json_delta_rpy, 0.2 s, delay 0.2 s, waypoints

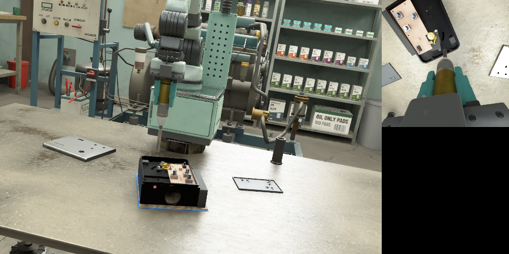R 389 1 253, 0 0 -100, 9 -100 0, 34. Camera 1536 284 501, -95 -16 -26, -20 97 14

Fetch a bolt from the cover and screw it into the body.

{"arm": {"position": {"x": 1.3, "y": 15.7, "z": -5.8}, "rotation": {"roll": 0.0, "pitch": 0.0, "yaw": 2.5}, "grip": 0.25}}
